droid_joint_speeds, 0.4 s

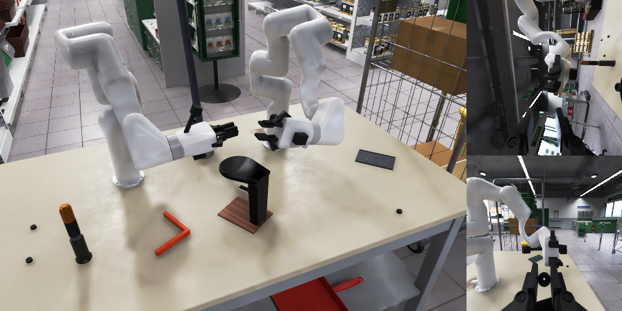R joints 35 -6 -25 141 99 85 -136, 426 -28 342, 0 100 9, 100 0 0, 18. L joints 47 9 -49 138 103 109 -52, 453 80 332, 0 -96 28, 0 -28 -96, 33. Camera 1282 -328 856, -78 29 -55, 36 93 -3

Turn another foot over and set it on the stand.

[-0.05, -0.44, 0.39, 0.05, -1.01, -1.02, 0.81, 0.87, -0.24, 0.15, -0.23, -0.37, -0.71, -0.21, 0.12, 0.67]
